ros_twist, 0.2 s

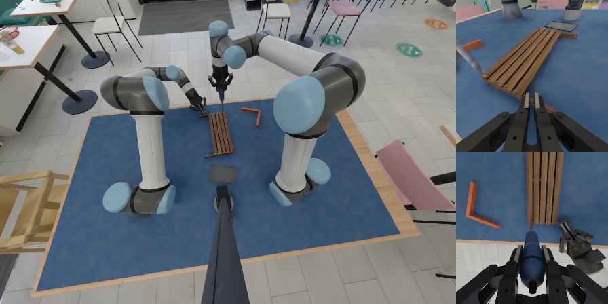R 590 -60 231, 0 0 -100, -5 100 0, 30. L 602 69 42, -71 -46 -52, -50 86 -8, 6. Camera -99 -8 842, 43 -6 -90, -13 -99 0

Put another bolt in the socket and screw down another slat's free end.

right_twist: {linear: {x: 0.002, y: 0.002, z: -0.010}, angular: {x: 0.00, y: 0.00, z: 0.00}}
right_gripper: {position: 0.000}
left_twist: {linear: {x: 0.000, y: 0.000, z: 0.000}, angular: {x: 0.00, y: 0.00, z: 0.00}}
left_gripper: {position: 0.008}
